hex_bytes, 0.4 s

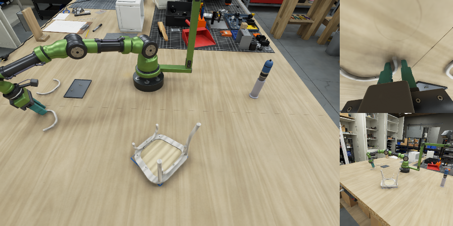R -570 639 591, 28 94 20, -58 0 82, 23. Camera 656, 3 73 68, 100 -3 0

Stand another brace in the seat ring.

800800800800800800FFF
